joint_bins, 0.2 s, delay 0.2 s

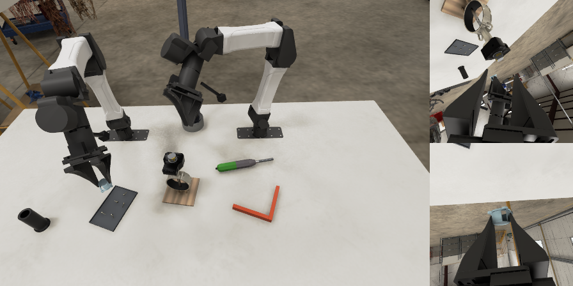R joints 15 1 88 50 86 -3, 439 -184 220, 61 25 -75, -34 94 3, 26. L joints 73 -11 98 52 128 -13, 259 34 257, 74 -31 -59, 67 44 60, 42. Camera 752 130 717, -66 -3 -75, 0 100 -3

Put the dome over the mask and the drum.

141 129 121 133 120 117 74 128 128 128 128 128 128 144
